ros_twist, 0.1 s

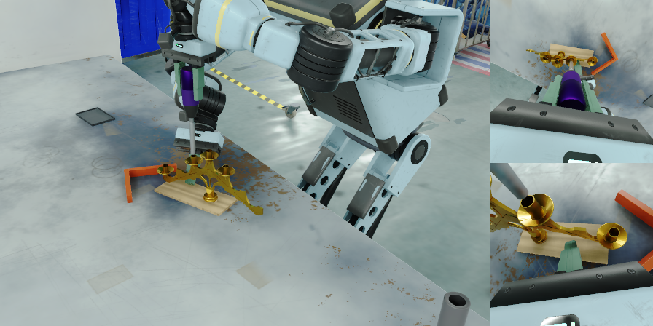R 503 10 785, 52 48 -71, 67 -74 0, 0. L 513 48 1025, 0 0 -100, 34 -94 0, 36. Base. Camera 1000 1012 1442, -48 -73 -48, -84 54 1

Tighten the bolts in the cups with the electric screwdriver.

right_twist: {linear: {x: 0.000, y: 0.000, z: 0.000}, angular: {x: 0.00, y: 0.00, z: 0.00}}
right_gripper: {position: 0.000}
left_twist: {linear: {x: 0.005, y: 0.002, z: -0.006}, angular: {x: 0.00, y: 0.00, z: 0.00}}
left_gripper: {position: 0.000}
cmd_vel: {linear: {x: 0.000, y: 0.000}, angular: {z: 0.00}}
